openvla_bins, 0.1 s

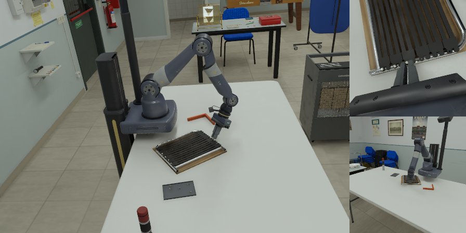R 221 110 1731, -37 91 20, -49 -37 79, 6. Base. Camera 986, -10 -87 -48

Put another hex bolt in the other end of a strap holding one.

128 128 128 128 128 128 0 128 128 128
